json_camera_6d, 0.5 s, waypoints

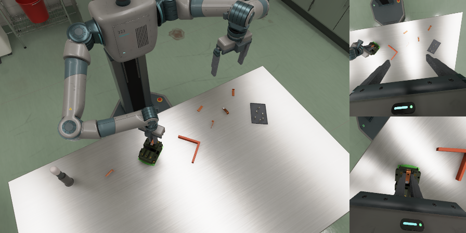R -117 131 1341, -1 51 86, 91 36 -20, 14. L 226 -213 1056, 0 52 85, 88 -41 25, 128. Base. Camera 1293, 0 -52 -85
{"right": {"position": [-0.117, 0.131, 1.341], "rotation": [0.409, -0.783, 0.468, 0.913, 0.358, -0.198], "gripper": 0.014}, "left": {"position": [0.226, -0.213, 1.056], "rotation": [-0.483, -0.748, 0.455, 0.876, -0.412, 0.252], "gripper": 0.128}, "base": [0.000, 0.000, 0.000]}

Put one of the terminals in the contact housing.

{"right": {"position": [-0.117, 0.135, 1.345], "rotation": [0.409, -0.783, 0.469, 0.912, 0.358, -0.198], "gripper": 0.010}, "left": {"position": [0.226, -0.213, 1.056], "rotation": [-0.483, -0.748, 0.455, 0.876, -0.412, 0.252], "gripper": 0.128}, "base": [0.000, 0.000, 0.000]}
